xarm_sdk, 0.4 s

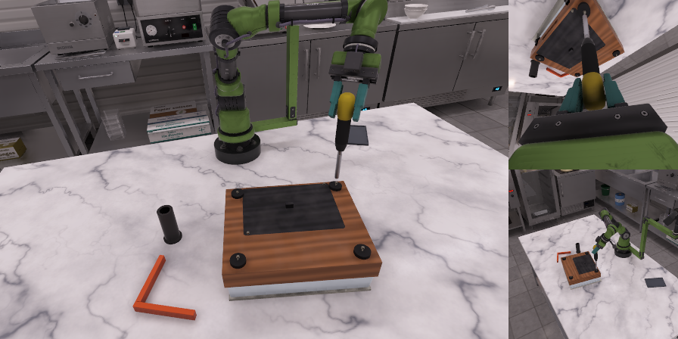R 408 180 308, 45 -37 -81, 64 77 0, 39. Camera 941 -127 592, -80 16 -58, 23 97 -5
arm.set_servo_cartesian([408.4, 180.4, 308.0, 179.9, 35.7, 140.2])
arm.set_gripper_position(350)

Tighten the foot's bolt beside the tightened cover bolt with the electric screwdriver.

arm.set_servo_cartesian([410.1, 191.4, 297.5, 179.9, 35.7, 140.2])
arm.set_gripper_position(260)
